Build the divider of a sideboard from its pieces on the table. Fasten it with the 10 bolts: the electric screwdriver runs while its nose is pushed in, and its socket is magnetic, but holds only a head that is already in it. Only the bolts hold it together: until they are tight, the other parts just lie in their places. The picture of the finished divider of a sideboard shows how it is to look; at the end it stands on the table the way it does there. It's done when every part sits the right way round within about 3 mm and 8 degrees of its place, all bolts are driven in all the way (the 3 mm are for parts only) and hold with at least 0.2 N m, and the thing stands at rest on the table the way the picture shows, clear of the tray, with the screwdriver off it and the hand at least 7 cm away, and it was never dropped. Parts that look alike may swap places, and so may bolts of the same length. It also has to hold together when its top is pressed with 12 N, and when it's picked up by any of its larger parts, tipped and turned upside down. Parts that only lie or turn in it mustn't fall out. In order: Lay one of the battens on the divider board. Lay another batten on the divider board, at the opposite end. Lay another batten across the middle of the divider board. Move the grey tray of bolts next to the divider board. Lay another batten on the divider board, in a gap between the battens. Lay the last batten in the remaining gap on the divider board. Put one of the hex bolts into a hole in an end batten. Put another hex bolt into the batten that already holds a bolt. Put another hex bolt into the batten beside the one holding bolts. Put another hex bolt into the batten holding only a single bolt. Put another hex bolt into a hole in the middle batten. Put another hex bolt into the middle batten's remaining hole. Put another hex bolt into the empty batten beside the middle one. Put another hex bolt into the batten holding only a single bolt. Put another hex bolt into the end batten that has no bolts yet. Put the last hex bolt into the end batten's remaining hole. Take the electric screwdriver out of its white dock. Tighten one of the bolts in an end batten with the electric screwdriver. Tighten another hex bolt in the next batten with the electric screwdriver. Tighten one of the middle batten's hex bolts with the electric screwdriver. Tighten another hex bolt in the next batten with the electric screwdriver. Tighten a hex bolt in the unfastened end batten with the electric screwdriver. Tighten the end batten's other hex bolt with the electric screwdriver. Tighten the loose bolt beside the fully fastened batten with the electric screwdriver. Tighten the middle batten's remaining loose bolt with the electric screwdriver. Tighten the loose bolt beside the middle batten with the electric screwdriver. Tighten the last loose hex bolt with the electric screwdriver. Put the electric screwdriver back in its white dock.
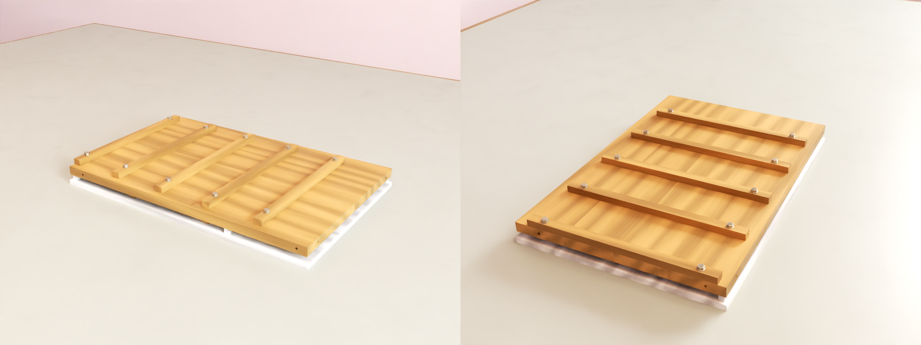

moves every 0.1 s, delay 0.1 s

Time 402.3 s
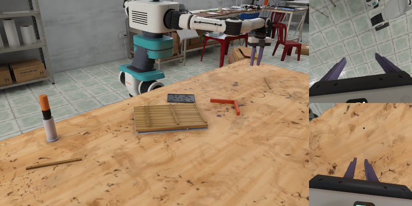C527 R664627629500600501600500502031e604558584 L517633779500600500409501458116e446547793

R525518471499511500500
R520517477499509499500
R514514483500507499494
R509510491500504499500
R505506497
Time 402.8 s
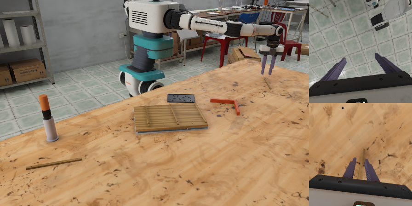C527 R676635615500600500599500483034e606561589 L517633779500600500409501458116e446547793

R502503500499500499504
hold
R500501501500500500500
hold
hold
